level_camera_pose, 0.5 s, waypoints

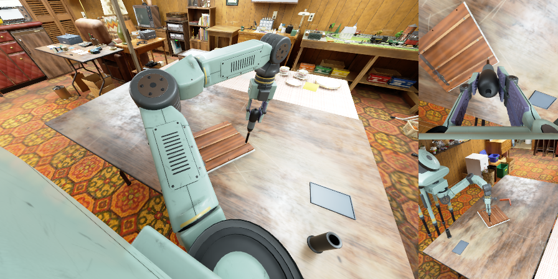R 188 364 474, 0 100 0, 100 0 -6, 36. Base. Head 28 47. Camera 1338, 0 73 68, 100 0 0
R547591368500600500600500494036 B500500500 E500500

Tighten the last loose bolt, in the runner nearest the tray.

R547592370500600500600500494000
